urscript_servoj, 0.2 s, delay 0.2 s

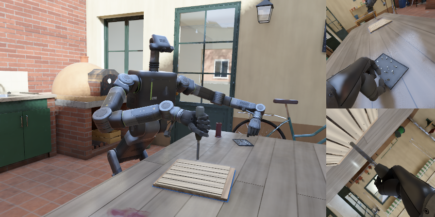R joints 52 42 -50 102 11 -39 -47, 661 -206 981, 93 -36 -9, 33 92 -21, 0, tips 35 64 102, 19 35 71, 5 34 71, -9 29 68, -21 28 67. L joints 38 68 -35 51 118 -90 -86, 385 534 790, -17 -19 -97, -50 86 -8, 4, tips 17 -33 106, 18 -61 108, 7 -43 74, -10 -41 66, -21 -39 60. Torso joints 257. Base. Camera 1284 -923 1198, -77 62 -14, 62 78 3
servoj([0.9047, 0.7367, -0.8667, 1.7836, 0.1968, -0.6724, -0.8116]) # right
rq_move(255) # right
set_thumb([0.035, 0.064, 0.102]) # right
set_index([0.019, 0.035, 0.071]) # right
set_middle([0.005, 0.034, 0.071]) # right
set_ring([-0.009, 0.029, 0.068]) # right
set_little([-0.021, 0.028, 0.067]) # right
servoj([0.6556, 1.1840, -0.6128, 0.8834, 2.0568, -1.5653, -1.4972]) # left
rq_move(245) # left
set_thumb([0.017, -0.033, 0.106]) # left
set_index([0.018, -0.061, 0.108]) # left
set_middle([0.007, -0.043, 0.074]) # left
set_ring([-0.010, -0.041, 0.066]) # left
set_little([-0.021, -0.039, 0.060]) # left
set_torso([0.257])
set_base([0.000, 0.000, 0.0000])

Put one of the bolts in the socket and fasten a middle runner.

servoj([0.9090, 0.7377, -0.8687, 1.7842, 0.2066, -0.6768, -0.8130]) # right
set_thumb([0.032, 0.072, 0.097]) # right
set_index([0.021, 0.046, 0.057]) # right
set_middle([0.005, 0.042, 0.055]) # right
set_ring([-0.010, 0.042, 0.048]) # right
set_little([-0.023, 0.040, 0.046]) # right
servoj([0.6613, 1.1823, -0.6179, 0.8797, 2.0466, -1.5723, -1.5015]) # left
rq_move(246) # left
set_thumb([0.018, -0.034, 0.106]) # left
set_base([0.000, 0.000, -0.0001])
